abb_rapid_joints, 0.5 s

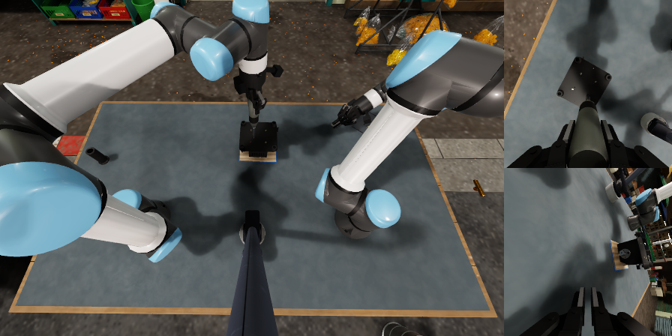R joints -31 21 110 83 63 -46, 494 -398 89, -32 73 -60, 11 66 74, 8. L joints 38 2 90 93 90 -24, 375 0 335, 1 -2 -100, -88 -47 0, 36. Camera -99 1 842, 43 0 -90, 1 -100 0
T_ROB_R: MoveAbsJ [-31.4,21.0,109.5,82.8,62.8,-45.7], vmax, fine, tool0;
T_ROB_R: g_MoveTo 8.0;
T_ROB_L: MoveAbsJ [38.2,1.7,90.4,92.9,89.6,-24.0], vmax, fine, tool0;
T_ROB_L: g_MoveTo 35.6;

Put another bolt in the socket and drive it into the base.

T_ROB_R: MoveAbsJ [-32.3,18.7,110.6,90.3,67.5,-62.0], vmax, fine, tool0;
T_ROB_R: g_MoveTo 9.0;
T_ROB_L: MoveAbsJ [37.2,0.1,94.2,94.8,89.8,-24.9], vmax, fine, tool0;
T_ROB_L: g_MoveTo 26.6;
